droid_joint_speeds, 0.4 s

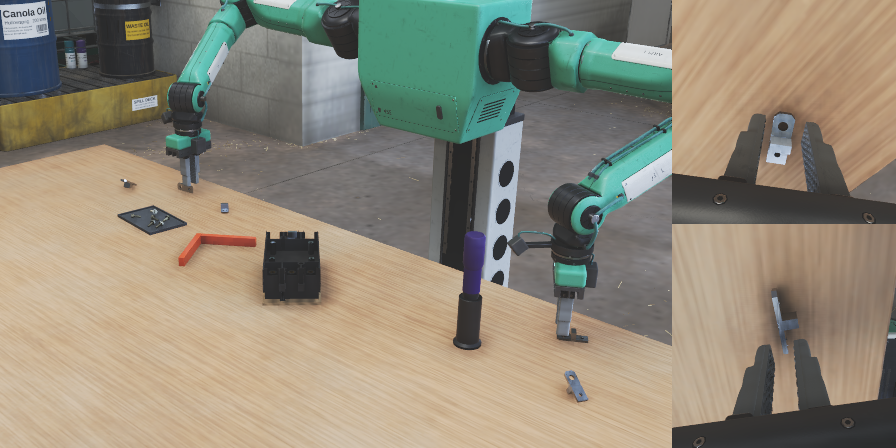R joints 55 96 -86 119 -103 62 -70, 352 -524 796, 0 0 -100, -99 -11 0, 17. L joints 70 93 -100 117 77 -63 -32, 369 520 789, 0 0 -100, -86 -52 0, 30. Torso joints 610. Camera 1588 1117 1479, -68 -63 -37, -68 73 1

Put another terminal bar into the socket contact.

[0.00, 0.00, 0.00, 0.00, 0.00, 0.00, 0.00, 0.85, -0.05, -0.04, -0.03, -0.04, -0.04, 0.07, 0.02, 0.73, 0.000]
